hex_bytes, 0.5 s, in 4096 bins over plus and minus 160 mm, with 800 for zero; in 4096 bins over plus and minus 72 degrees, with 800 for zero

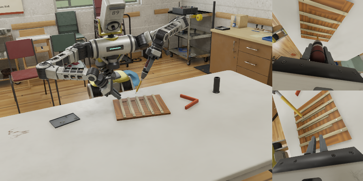R -133 633 1404, 60 76 25, 5 27 -96, 13. L 39 500 1487, -45 87 -19, 21 -11 -97, 36. Base. Camera 734, -2 39 92, 100 5 0

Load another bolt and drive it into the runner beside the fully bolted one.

4E590A5EF6F3726D5CE288DA64B7558C6926C45FFF800800800
